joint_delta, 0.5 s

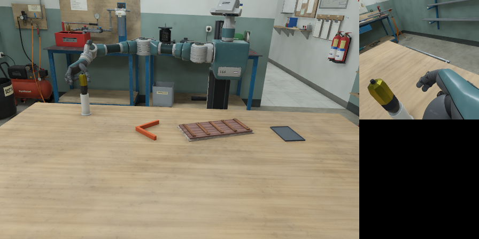R joints 81 107 -87 50 143 -50 2, 328 -788 157, 64 39 -66, 50 -87 -4, 72, tips 15 3 124, 24 90 125, 6 91 125, -10 40 66, -21 39 59. Torso joints 541. Base. Camera 1684 -306 527, -92 2 -38, 1 100 4

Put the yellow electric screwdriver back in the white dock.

done
